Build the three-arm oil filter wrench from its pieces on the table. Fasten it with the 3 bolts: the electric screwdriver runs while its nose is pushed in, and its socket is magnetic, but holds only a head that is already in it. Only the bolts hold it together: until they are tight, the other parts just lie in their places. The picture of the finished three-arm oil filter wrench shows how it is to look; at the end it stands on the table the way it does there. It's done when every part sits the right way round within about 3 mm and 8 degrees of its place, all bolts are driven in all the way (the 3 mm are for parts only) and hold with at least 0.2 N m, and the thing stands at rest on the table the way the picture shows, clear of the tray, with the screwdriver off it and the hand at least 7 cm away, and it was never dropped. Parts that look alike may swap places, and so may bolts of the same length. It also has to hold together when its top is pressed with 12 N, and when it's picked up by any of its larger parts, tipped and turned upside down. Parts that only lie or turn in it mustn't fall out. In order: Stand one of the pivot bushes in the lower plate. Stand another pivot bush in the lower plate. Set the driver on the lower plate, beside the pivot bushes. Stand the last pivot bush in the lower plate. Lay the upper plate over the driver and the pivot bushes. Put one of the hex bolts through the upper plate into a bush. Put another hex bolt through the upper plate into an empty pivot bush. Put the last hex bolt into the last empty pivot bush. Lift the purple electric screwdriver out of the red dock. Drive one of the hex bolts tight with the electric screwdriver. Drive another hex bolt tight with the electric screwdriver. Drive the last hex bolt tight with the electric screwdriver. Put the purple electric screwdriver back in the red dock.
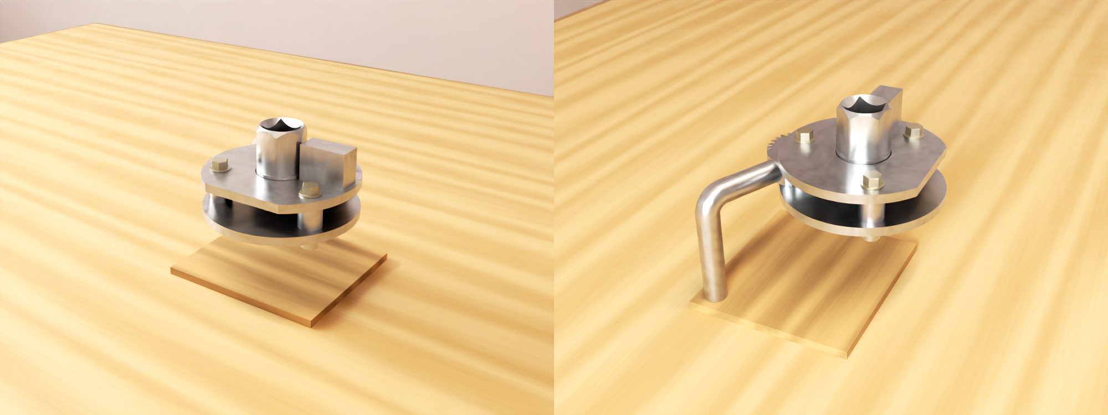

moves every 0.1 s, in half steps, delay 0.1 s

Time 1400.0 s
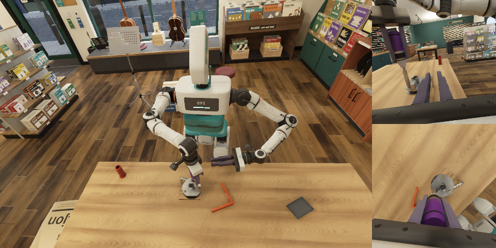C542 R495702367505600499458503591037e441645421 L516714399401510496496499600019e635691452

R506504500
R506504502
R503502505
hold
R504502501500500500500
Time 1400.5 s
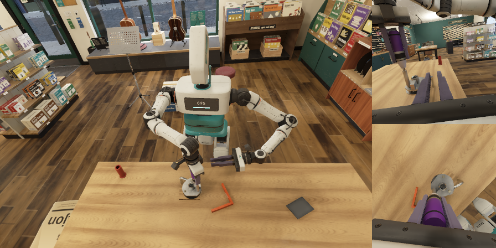C542 R495702367504600499458503591037e441645421 L516714399401510496496499600019e635691452

R506502502499500502500
R504502501499500504500
R504502501499500504500
hold
R502502501499500502500
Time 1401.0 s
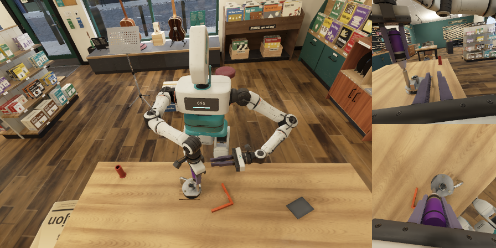C542 R496702368501600498458502591037e443644421 L516714399401510496496499600019e635691452

hold
hold
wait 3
R498506499
R498512499
R500516500
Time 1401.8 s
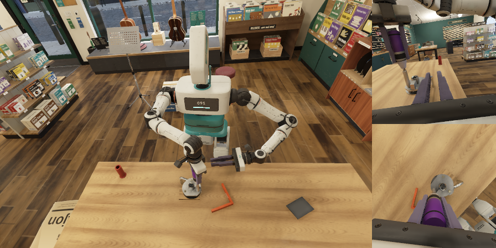C542 R496702368500600497458502591037e443644421 L516714399401510496496499600019e635691452

R500516500
R498516499500500500500
R498516499
hold
hold
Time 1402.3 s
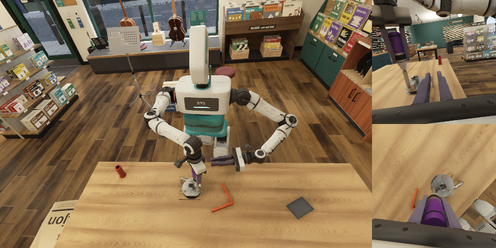C542 R496703368500600497458503591037e443644421 L516714399401510496496499600019e635691452

R500516500
hold
hold
R498516499
hold
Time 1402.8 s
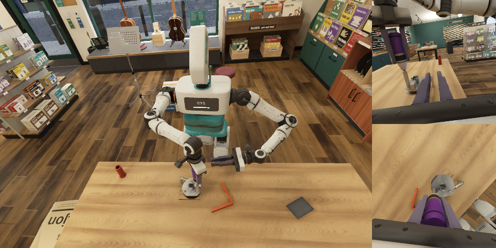C542 R496703368500600497458503591037e443645421 L516714399401510496496499600019e635691452

hold
R498508499
R500512500
hold
R500512500
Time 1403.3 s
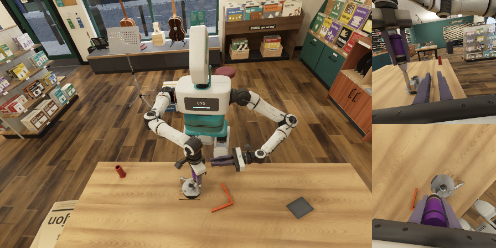C542 R496705368500600497458503590037e442645420 L516713399401510496496499600019e635691452

R498514499
hold
hold
R500514500
hold
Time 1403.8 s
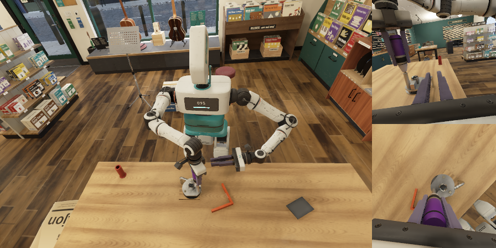C542 R496705368500600497458503590037e442646420 L516714399401510496496499600019e635691452

R500514500
R498514499
R498514499
hold
R500514500
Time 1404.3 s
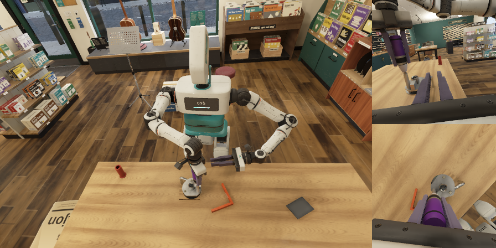C542 R496706368500600497457503590037e442646420 L516714399401510496496499600019e635691452

hold
hold
hold
hold
hold
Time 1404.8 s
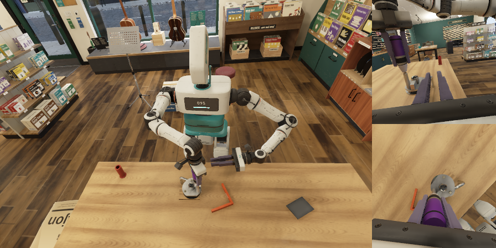C542 R496706368500600497458503591037e442646420 L516713399401510496496499600019e635691452

hold
hold
hold
R500500500
R499480502500500500500
R499468502
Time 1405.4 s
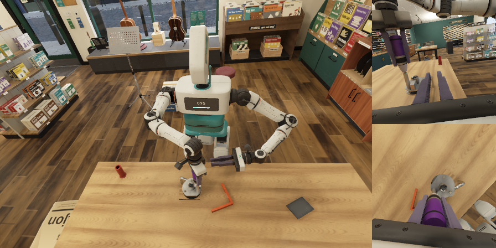C542 R496705368500600497458503591037e442645421 L516714399401510496496498600019e635691452

R497462501
R497462503
R497464510
R487466527
R470472547
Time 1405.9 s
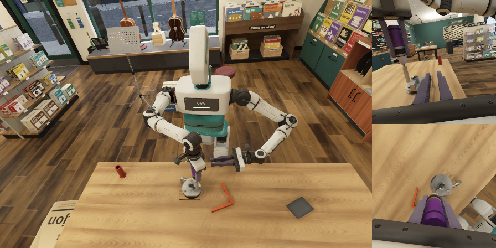C542 R496696370500600497457503590037e440640422 L516714398401510496496498600019e635691452

R463484557
R467500559503500499500
R477516545
R488528524
R495526509
